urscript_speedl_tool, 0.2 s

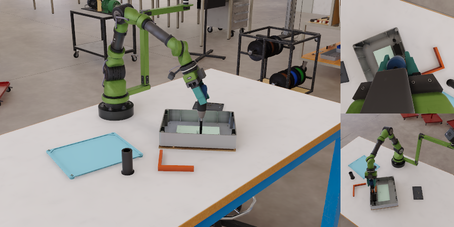R 133 597 1560, 44 89 -13, -27 -1 -96, 42. Camera 803, 0 39 92, 100 0 0

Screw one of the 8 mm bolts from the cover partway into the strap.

speedl(in_tool([0.026, 0.000, -0.049, 0.00, 0.00, 0.00]), a=5)
rq_move(251)
